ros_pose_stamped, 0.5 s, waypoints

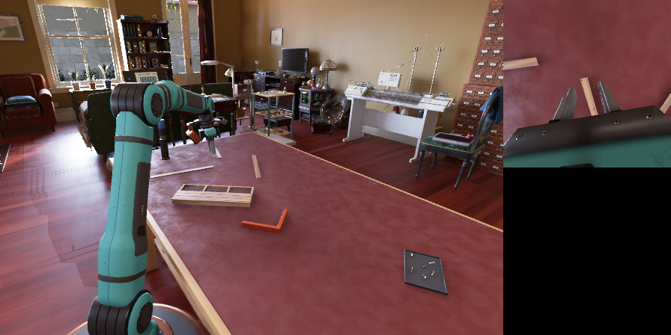R 845 148 99, 10 -8 -99, -70 -72 -1, 41. Base. Camera -353 -579 578, 85 36 -38, 39 -92 0
pose: {position: {x: 0.8448, y: 0.1484, z: 0.0988}, orientation: {x: 0.925, y: -0.375, z: 0.061, w: 0.021}}
gripper: {position: 0.0405}
base: {forward: 0.0000, left: 0.0000, turn_left: 0.000}

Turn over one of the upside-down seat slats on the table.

pose: {position: {x: 0.8530, y: 0.1588, z: 0.0577}, orientation: {x: 0.932, y: -0.362, z: -0.019, w: -0.013}}
